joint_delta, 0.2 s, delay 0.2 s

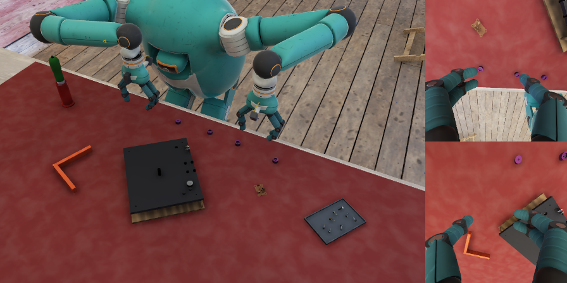R joints 125 39 -68 110 102 -96 10, 390 29 151, 0 -1 -100, 0 100 -1, 70, tips 0 -50 146, 12 37 139, -12 37 139. L joints 105 125 -71 128 -69 86 -61, 345 421 150, 0 0 -100, 0 -100 0, 72, tips 0 50 145, 12 -39 140, -12 -39 140. Torso joints 352. Base. Camera 1140 656 918, -64 -31 -70, -44 90 1

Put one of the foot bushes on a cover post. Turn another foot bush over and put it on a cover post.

R468404450556431555631471t500517486i500487491m500487491 L451562330525405333415469t500484486i500518490m500518490 T503
